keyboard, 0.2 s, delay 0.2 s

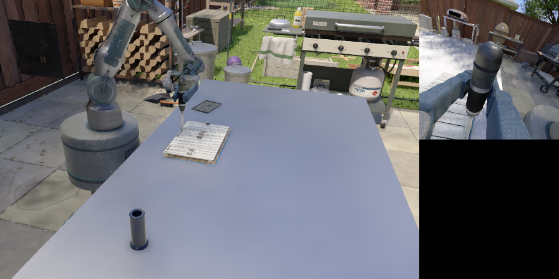R -116 491 1330, -24 26 -93, -97 1 26, 26. Base. Camera 668, 2 45 89, 100 -4 0

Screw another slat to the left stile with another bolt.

> f4 s1 x26
